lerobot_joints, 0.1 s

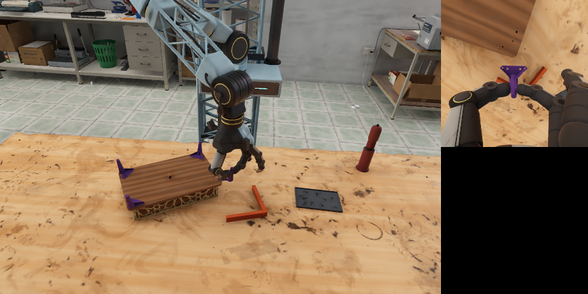R joints 45 56 68 114 -62 57 -80, 652 49 129, 0 4 -100, -70 72 2, 9, tips 0 -19 158, 30 101 174, 0 14 160, -30 99 174. Torso joints 481. Camera 1359 60 702, -83 -6 -56, -8 100 2
{"j1.pos": 45.0, "j2.pos": 56.0, "j3.pos": 67.9, "j4.pos": 114.4, "j5.pos": -62.4, "j6.pos": 57.3, "j7.pos": -79.8, "grip.pos": 6, "thumb_x.pos": 0.0, "thumb_y.pos": -18.5, "thumb_z.pos": 157.8, "index_x.pos": 30.3, "index_y.pos": 100.6, "index_z.pos": 173.6, "middle_x.pos": 0.0, "middle_y.pos": 13.5, "middle_z.pos": 159.8, "ring_x.pos": -30.3, "ring_y.pos": 99.5, "ring_z.pos": 173.5, "t1.pos": 480.7}

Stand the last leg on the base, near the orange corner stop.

{"j1.pos": 47.5, "j2.pos": 56.9, "j3.pos": 69.8, "j4.pos": 116.1, "j5.pos": -64.3, "j6.pos": 58.2, "j7.pos": -88.5, "grip.pos": 0, "thumb_x.pos": 0.0, "thumb_y.pos": -16.2, "thumb_z.pos": 156.6, "index_x.pos": 30.3, "index_y.pos": 101.0, "index_z.pos": 173.4, "middle_x.pos": 0.0, "middle_y.pos": 8.7, "middle_z.pos": 157.6, "ring_x.pos": -30.3, "ring_y.pos": 99.6, "ring_z.pos": 173.4, "t1.pos": 479.8}
